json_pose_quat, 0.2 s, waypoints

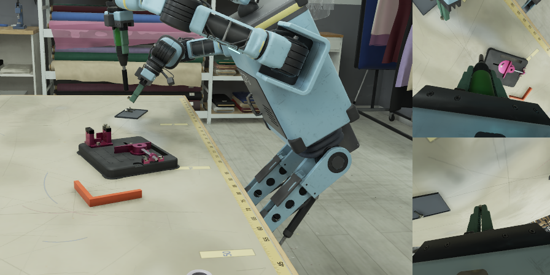R 503 -204 104, 55 7 -83, 14 97 18, 5. L 545 -6 308, -9 -1 -100, -43 90 3, 36. Base. Camera 567 1636 488, -18 -94 -28, -98 18 4
{"right": {"position": [0.503, -0.204, 0.104], "rotation": [0.283, 0.093, 0.952, 0.065], "gripper": 0.005}, "left": {"position": [0.545, -0.006, 0.308], "rotation": [0.046, 0.221, -0.974, -0.007], "gripper": 0.036}, "base": [0.000, 0.000, 0.000]}

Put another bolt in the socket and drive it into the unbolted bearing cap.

{"right": {"position": [0.508, -0.157, 0.116], "rotation": [0.364, 0.057, 0.927, 0.069], "gripper": 0.000}, "left": {"position": [0.544, -0.006, 0.310], "rotation": [0.045, 0.221, -0.974, -0.006], "gripper": 0.000}}
